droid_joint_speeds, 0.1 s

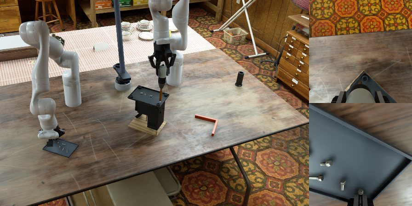R joints -34 46 -12 103 14 56 -3, 358 -500 30, -39 11 -92, -29 -96 0, 1. L joints 39 19 -4 72 12 76 141, 484 22 383, 29 -3 -96, -9 -100 0, 36. Camera 1738 -632 1211, -73 36 -58, 41 91 5

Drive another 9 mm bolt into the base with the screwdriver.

[0.00, -0.03, -0.01, 0.00, -0.01, 0.03, 0.01, 1.00, 0.00, 0.00, 0.00, 0.00, 0.00, 0.00, 0.00, 1.00]
